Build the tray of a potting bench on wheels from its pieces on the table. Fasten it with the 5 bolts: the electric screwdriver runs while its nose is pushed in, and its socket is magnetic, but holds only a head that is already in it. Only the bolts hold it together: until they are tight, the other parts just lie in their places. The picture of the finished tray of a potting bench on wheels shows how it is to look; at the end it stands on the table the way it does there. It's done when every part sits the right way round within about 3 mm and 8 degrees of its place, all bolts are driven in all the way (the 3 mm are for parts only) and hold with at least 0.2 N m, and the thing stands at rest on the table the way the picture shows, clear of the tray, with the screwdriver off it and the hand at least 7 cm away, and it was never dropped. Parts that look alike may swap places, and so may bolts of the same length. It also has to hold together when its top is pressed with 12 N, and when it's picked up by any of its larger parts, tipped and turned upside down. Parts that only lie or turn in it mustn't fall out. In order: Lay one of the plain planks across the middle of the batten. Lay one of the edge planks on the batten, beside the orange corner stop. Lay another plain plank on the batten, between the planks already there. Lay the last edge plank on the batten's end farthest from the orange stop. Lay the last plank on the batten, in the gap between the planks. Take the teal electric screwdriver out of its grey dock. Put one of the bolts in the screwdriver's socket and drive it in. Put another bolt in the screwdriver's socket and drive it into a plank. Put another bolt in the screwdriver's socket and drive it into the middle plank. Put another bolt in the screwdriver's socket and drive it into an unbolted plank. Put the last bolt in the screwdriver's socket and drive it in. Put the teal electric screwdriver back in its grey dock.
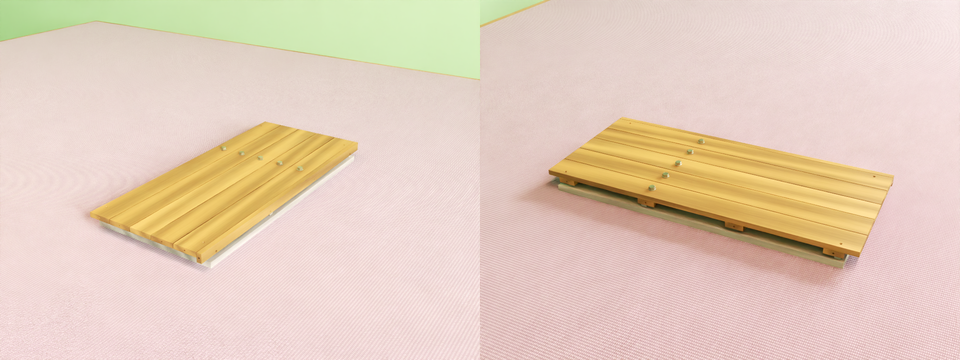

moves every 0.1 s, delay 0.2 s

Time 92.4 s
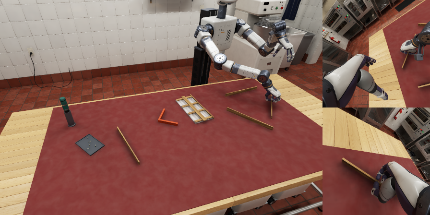C536 R696701544500600499591500459000t518536604i519559606m507543568r490540561l479539555e605645598 L716636595500600500449500586096t515512623i521394624m504394625r487393622l472396602e724647669

R497503500t499492501i499507500
R499505499t500497500i500503500
R500507500t499490501i499509500
R501508500t500497500i500503500
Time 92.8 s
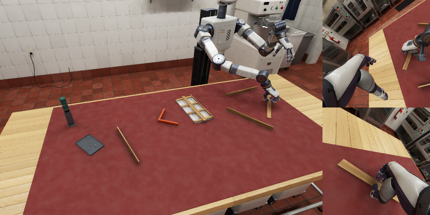C536 R694701544500600499591500459011t517529607i517566608m507543574r490540566l479539559e603646597 L716636595500600500449500586096t515512623i521394624m504394625r487393622l472396602e724647669

R500508500t498491501i499508499
R500508500t499495499
R500506501
R500503500
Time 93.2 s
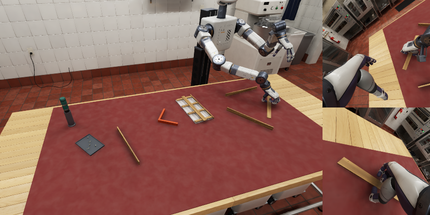C536 R694704544500600499591500459021t517522607i517572608m507543574r490540566l479539559e604647598 L716636595500600500449500586096t515512623i521394624m504394625r487393622l472396602e724647669

R500501500
hold
hold
Rt501500500i500501501
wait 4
Ri499501501
hold
hold
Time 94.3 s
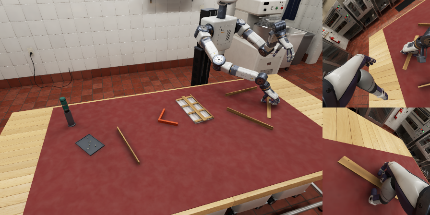C536 R694705544500600499591499459027t517517606i516576608m507543574r490540566l479539559e604648598 L716636595500600500449500586096t515512623i521394624m504394625r487393622l472396602e724647669

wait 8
Rt500503500i500499500
R500503500i500497500m500500499r500500499
R500504501t500505499i501495499m500500497r500500497l500501498
R500504501501499501500t500506499i501493498l501500497
Rt500506499i501493499m500500497r500500497l501500497
Rt501505499m500500497r500500497l501501497
Rt501505500i501497500m500500497r500500497l500500498
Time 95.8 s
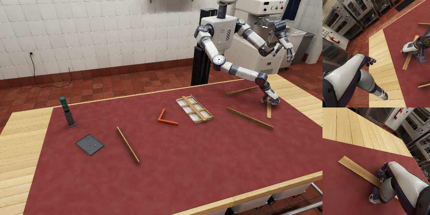C536 R694706544500600499591500459021t516522606i517572606m507543572r490540564l479539557e604648599 L716636595500600500449500586096t515512623i521394624m504394625r487393622l472396602e724647669

Rt501505500i501496500m500500497r500500497l500500498
Rm500500497r500501497l500500498
Rt500504500i500496500m500500497l500501498
Rt501505499i500495499m500500497r500501498l500501498
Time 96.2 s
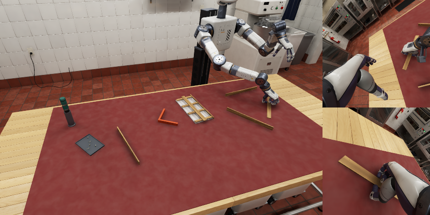C536 R694706544499600500592500460012t517528605i518566606m507543568r490540560l479539554e605648599 L716636595500600500449500586096t515512623i521394624m504394625r487393622l472396602e724647669

Rr500501498
Rt501506499i501494499m500501498l500501499
R500502500r500501499l500501499
R500499499t501506498m500501499r499501499l500501499
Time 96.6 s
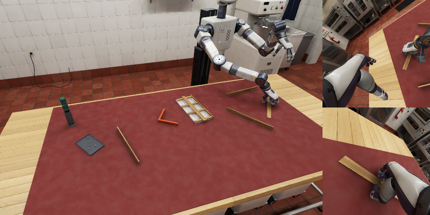C536 R694706544500600500592500460010t517529606i518565606m507544564r490541557l478541552e605648599 L716636595500600500449500586096t515512623i521394624m504394625r487393622l472396602e724647669

R500496499m500501499
R500491500r500501499
R500486500t501507497i501493497
R500483500
R500484500
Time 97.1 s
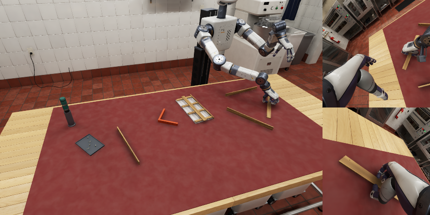C536 R694705544499600500592501460011t517529606i518565607m507545563r490542556l478542551e604647598 L717636595500600500449500586096t515512623i521394624m504394625r487393622l472396602e724647669

R501489500
R500496500
hold
hold
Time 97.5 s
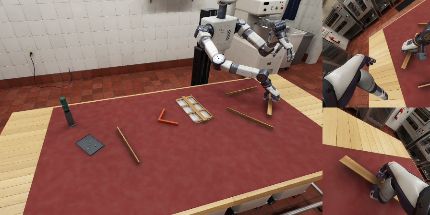C536 R694699544499600500592501460011t518529606i518565607m507545563r490543556l478542551e603646597 L716636595500600500449500586096t515512623i521394624m504394625r487393622l472396602e724647669

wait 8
Rt500507497
hold
hold
hold
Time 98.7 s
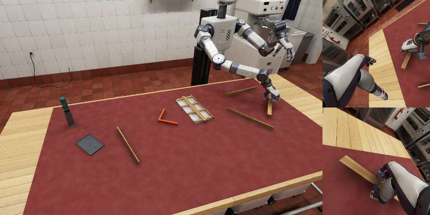C536 R694699544499600500592501460011t518529606i518565607m507545563r490543556l478542551e603645597 L716636595500600500449500586096t515512623i521394624m504394625r487393622l472396602e724647669

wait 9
Ri501492497
hold
hold
R500497500
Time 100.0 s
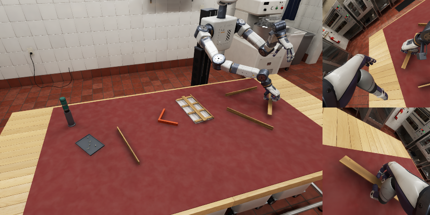C536 R694699544499600500592501460011t517529606i518565607m507545563r490543556l478542551e603645597 L716636595500600500449500586096t515512623i521394624m504394625r487393622l472396602e724647669

R499489500500501500500
R495480499500503500500e489491493
R486476496500505500500
R474479493500508500500t500507497
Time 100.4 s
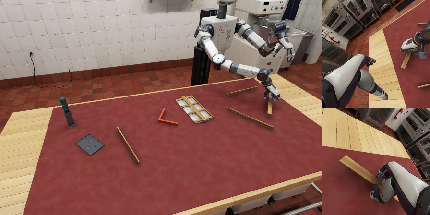C536 R694697544499600500591501459011t517529606i518565608m507545563r490543556l478542551e602645597 L717636595500600500449500586096t515512623i521394624m504394625r487393622l472396602e724647669

R461485492500511500500
R452492492500514500500
R447497492500518500500
R445501492500520500500
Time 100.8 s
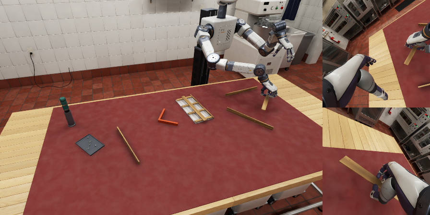C536 R682689542499600499586500448011t517529606i518565608m507545563r490543556l478542551e591643593 L717636595500600500449500586096t515512623i521394624m504394625r487393622l472396602e724647669

R446503490500522500500
R448503489501523500500e459500503
R448501489501525500500
R448500490500526500500
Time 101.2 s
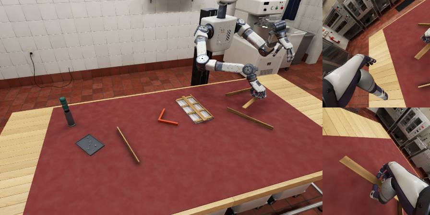C536 R661689539500600499568499427011t517529606i518565608m507545563r490543556l478542551e572645593 L716636595500600500449500586096t515512623i521394624m504394625r487393622l472396602e724647669

R448501490500527500500
R448501489500527500500
R450501488500527500500i502492496
R452501489500527500500t499507497
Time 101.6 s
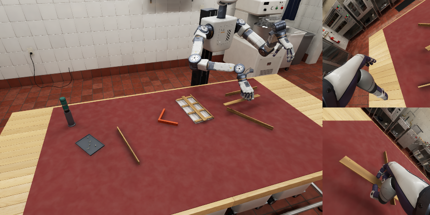C536 R641689535501600499538499408011t517529606i518565608m507545563r490543556l478542551e558645595 L716636595500600500449500586096t515512623i521394624m504394625r487393622l472396602e724647669

R454500490500528500500e483495504
R454499490501528501500
R452499489500528501500
R451501490500527500500
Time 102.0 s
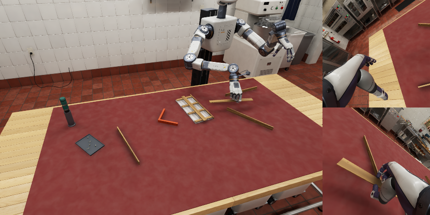C536 R622689531501600499502499400011t516529606i518565607m507545563r490543556l478542551e549645598 L716636595500600500449500586096t515512623i521394624m504394625r487393622l472396602e724647669

R450501489500527500500t501507498
R450500489500527500500
R449499490500527501500
R448501492500527501500t501507497
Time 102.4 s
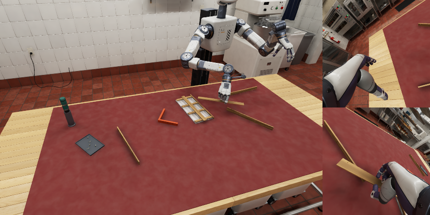C536 R605689527501600499470499405011t516529606i518565607m507545563r490543556l478542551e543643600 L716636595500600500449500586096t515512623i521394624m504394625r487393622l472396602e724647669

R448502492500526501500e489494503
R448503491500525500500
R446502489500524500500
R446502488500522500500
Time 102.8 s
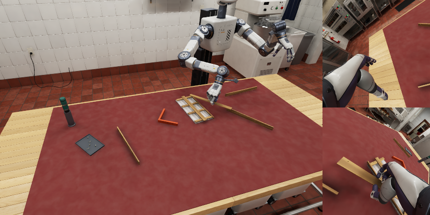C536 R585690524500600498438499422011t516529607i519564607m507545563r490543556l478542551e539642601 L716636595500600500449500586096t515512623i521394624m504394625r487393622l472396602e724647669

R445502488500520501500
R447503489500517501500
R450503489500515500500i500493497
R454505490500512500500
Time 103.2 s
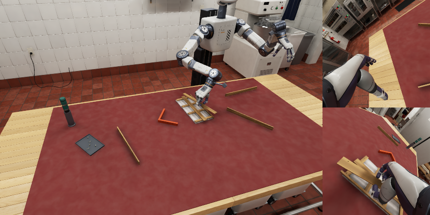C536 R561691519499600499415499447011t516529607i519564607m507545563r490543556l478542551e536640602 L716636595500600500449500586096t515512623i521394624m504394625r487393622l472396602e724647669

R462509492500508501500
R471513494499504501500e497498501
R485516496
R495515497
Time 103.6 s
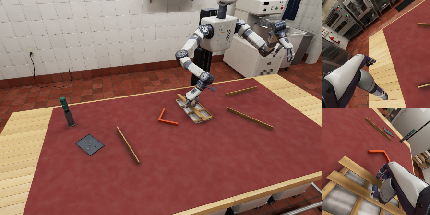C536 R545693516499600499409499459011t516529607i518564607m507545563r490543556l478542551e534639603 L716636595500600500449500586096t515512623i521394624m504394625r487393622l472396602e724647669

R501510499500500500500
R501503499
hold
hold
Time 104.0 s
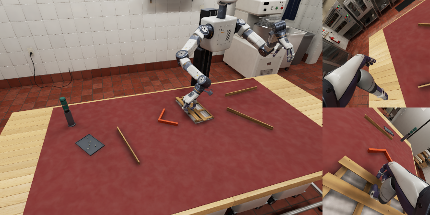C536 R542698514499600498408499460011t516529607i518564607m507545563r490543556l478542551e535640603 L716636595500600500449500586096t515512623i521394624m504394625r487393622l472396602e724647669

hold
R500500500
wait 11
Rt501508496
hold
hold
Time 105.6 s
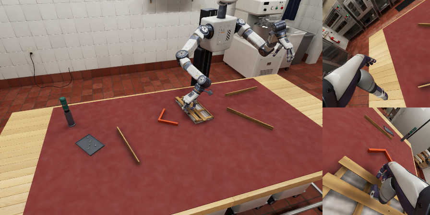C536 R542698514499600498408498460011t516529607i518564607m507545563r490543556l478542551e535640603 L716636595500600500449500586096t515512623i521394624m504394625r487393622l472396602e724647669

hold
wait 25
R500502499504500497500i501494497
R499505498508499493500
R500507497508499493500
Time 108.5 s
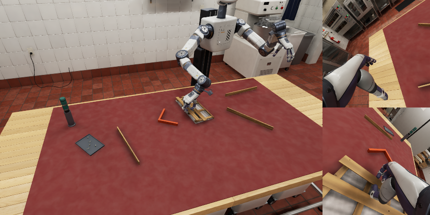C536 R542698514499600498408499460011t517529607i518564607m507545563r490543556l478542551e535640603 L716636595500600500449500586096t515512623i521394624m504394625r487393622l472396602e724647669

R500507499
R501504500
R501503501
R501502499
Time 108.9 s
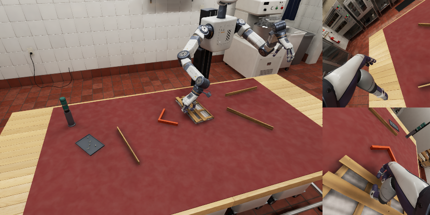C536 R542700514506600507409508460011t517529607i518564607m507545563r490543556l478542551e538640601 L716636595500600500449500586096t515512623i521394624m504394625r487393622l472396602e724647669

R499502498
R499501499
R502500501i501493498
R501500501
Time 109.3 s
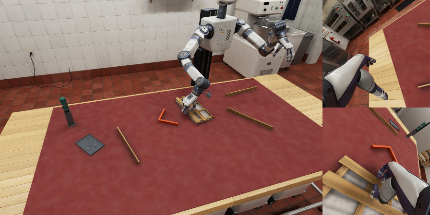C536 R542701514506600507409508460011t517529606i518564607m507545563r490543556l478542551e539641601 L717636595500600500449500586096t515512623i521394624m504394625r487393622l472396602e724647669

R499500500
hold
R499501500
Ri501493496
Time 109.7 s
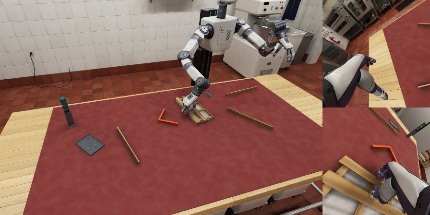C536 R542701514506600507409508459010t517530606i518564608m507545563r490543556l478542551e538641601 L716636595500600500449500586096t515512623i521394624m504394625r487393622l472396602e724647669

R500501500
hold
hold
hold
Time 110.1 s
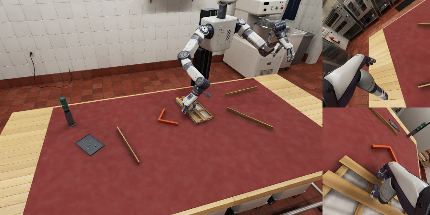C536 R542701514506600506409508459010t517529606i518564608m507545563r490543556l478542551e538641601 L717636595500600500449500586096t515512623i521394624m504394625r487393622l472396602e724647669

hold
hold
hold
hold
hold
hold
hold
hold
hold
hold
hold
Rt500507497
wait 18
Rt500503499i501496499
Rt500499500i500501500
Rt500498500i500502500
Rt500499500i500501500
Rt500498500i500502500m500500501r500500501
Rt499496500i499503500l500500501
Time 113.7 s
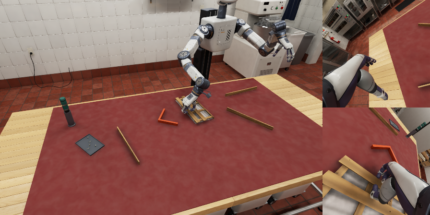C536 R542702514506600507409508460012t517528606i518566607m507545563r490543556l478542551e538641601 L716636595500600500449500586096t515512623i521394624m504394625r487393622l472396602e724647669

Rm500499502r500499502l500499502
Rt500498500m500499505r500498505l500499504
Ri500501500m500498507r500499505l501498505
Rt501500500m500499507r500499506l501498505
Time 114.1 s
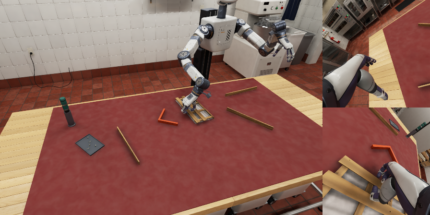C536 R542702514506600507409508460017t516524606i517568608m507544564r490542557l478541552e538641601 L716636595500600500449500586096t515512623i521394624m504394625r487393622l472396602e724647669

Rm500500506r500499505l500499504
Rl500500503
hold
Rr500500501
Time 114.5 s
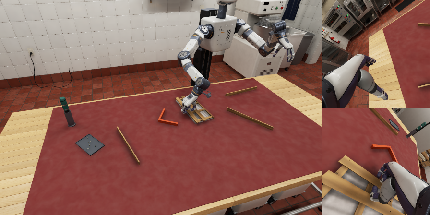C536 R542702514506600507409508460017t517524606i517569608m507543573r490540564l479539558e538641601 L716636595500600500449500586096t515512623i521394624m504394625r487393622l472396602e724647669

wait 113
R500498500
R500493500
R501485500500499500500
R504477503500498500500
R511472508500497500500t501503500i500499500
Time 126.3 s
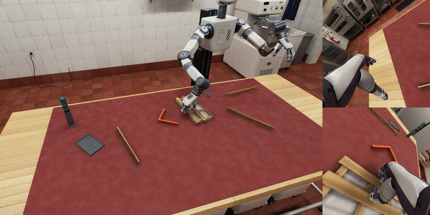C536 R542701514506600507409508460017t517524606i517569608m507544574r490540566l479539559e538641601 L716636595500600500449500586096t515512623i521394624m504394625r487393622l472396602e724647669

R522475515500494500500i500498499
R535481522500491500500t501505499i501495499m500500497r500500497l500500498
R543488526500488501500t500506498i501493498
R548493527499486501500t500506498m500500497r500500497l501500497e491498505
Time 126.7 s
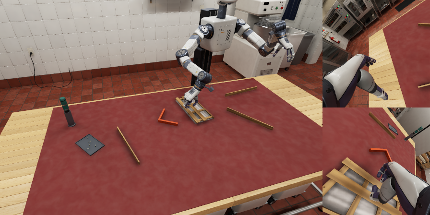C536 R546691517506600506411508455015t517526606i517568607m507544574r490540566l479539559e534638603 L716636595500600500449500586096t515512623i521394624m504394625r487393622l472396602e724647669

R548498527499484500500t500505499i500496499m500500497r500500497
R549500529500482500500t500497502i499503502m500500502r500500502l500500502
R549500531500480500500m500499503r500500502
R551499532500479500500
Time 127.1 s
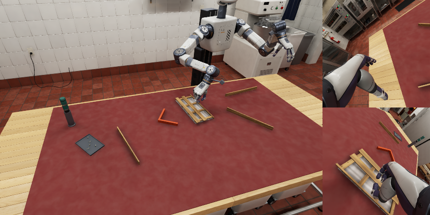C536 R561688526503600506419506442006t517532604i518562606m507544570r490540563l479539557e530637605 L717636595500600500449500586096t515512623i521394624m504394625r487393622l472396602e724647669

R550497531499479500500m500500502r500500502
R552497531499478500500l500500501e506504497
R551499530499477500500
R550500529499477500500
